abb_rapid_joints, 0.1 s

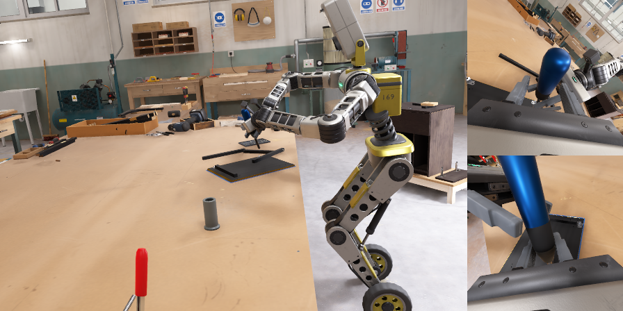R joints 91 25 -106 98 -117 17 29, 506 93 132, 37 78 -51, 90 -43 0, 34. L joints 55 58 -58 105 -56 32 -28, 508 111 189, 39 -88 -26, -78 -47 41, 59. Torso joints 320. Base. Camera 317 1846 521, 15 -95 -26, -99 -13 -8
T_ROB_R: MoveAbsJ [91.3,24.6,-105.7,97.7,-116.9,17.2,29.3], vmax, fine, tool0;
T_ROB_R: g_MoveTo 34.4;
T_ROB_L: MoveAbsJ [54.8,58.2,-58.2,104.6,-56.4,32.4,-28.0], vmax, fine, tool0;
T_ROB_L: g_MoveTo 59.5;
Set_torso [320.4];
Set_base [0.0,0.0,0.0];

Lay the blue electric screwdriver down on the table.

T_ROB_R: MoveAbsJ [91.2,24.7,-105.6,97.9,-117.1,17.2,29.4], vmax, fine, tool0;
T_ROB_R: g_MoveTo 24.4;
T_ROB_L: MoveAbsJ [55.6,57.3,-58.7,104.0,-57.3,32.1,-27.2], vmax, fine, tool0;
